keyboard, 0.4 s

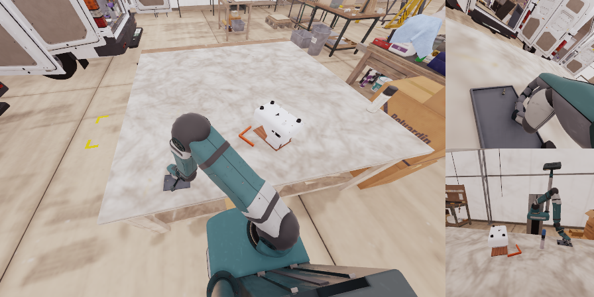R -286 797 385, -19 98 2, -69 -15 71, 0, tips 18 40 105, 19 53 107, 7 45 63. Base. Camera 800, 0 80 59, 100 0 0

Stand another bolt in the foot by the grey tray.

> r3
